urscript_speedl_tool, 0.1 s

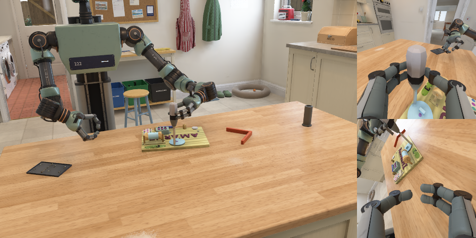R -369 512 1295, 77 57 28, -19 63 -75, 14, tips 0 -16 129, 12 15 131, -12 15 131. L -35 450 1314, -71 24 -66, -68 0 73, 27, tips 0 22 144, 12 -23 146, -12 -22 146. Base. Camera 617, -1 34 94, 100 4 0

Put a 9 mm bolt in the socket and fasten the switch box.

speedl(in_tool([0.000, 0.000, 0.000, 0.00, 0.00, 0.00]), a=5) # right
rq_move(228) # right
set_thumb([0.000, 0.000, 0.000]) # right
set_index([0.000, 0.000, 0.000]) # right
set_middle([0.000, 0.000, 0.000]) # right
speedl(in_tool([-0.001, 0.003, -0.007, 0.15, 0.03, 0.01]), a=5) # left
rq_move(230) # left
set_thumb([0.000, 0.000, 0.000]) # left
set_index([0.000, 0.000, 0.000]) # left
set_middle([0.000, 0.000, 0.000]) # left
set_base([0.000, 0.000, 0.00])
